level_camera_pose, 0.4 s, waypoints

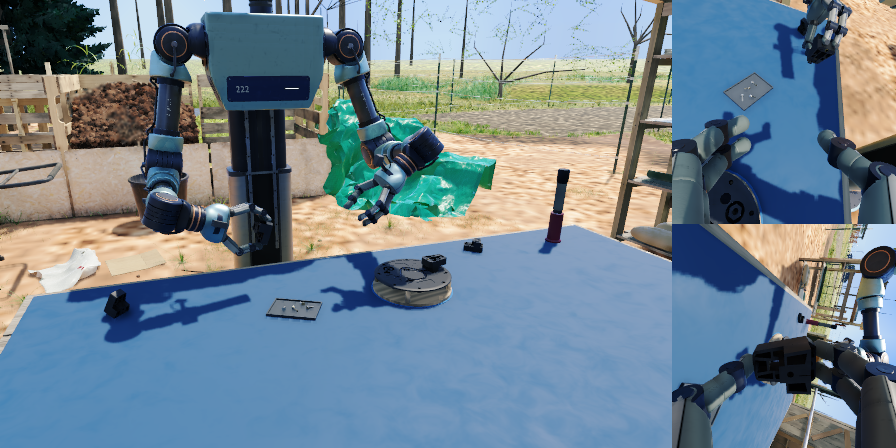R -184 380 1069, 82 36 45, 22 -92 33, 50, tips 0 -34 145, 12 34 146, -12 34 146. L 53 335 1100, -72 65 -24, -45 -17 88, 64, tips 0 41 146, 12 -40 147, -12 -40 147. Base. Camera 1289, 0 32 95, 100 0 0
R454595517582536545522408533050t500500500i500500500m500500500 L513584525428565476455483588064t500500500i500500500m500500500 B500500500

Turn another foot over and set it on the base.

R467587519591498541504401487036t500525493i500479495m500479495 L498580525413540471457471586064
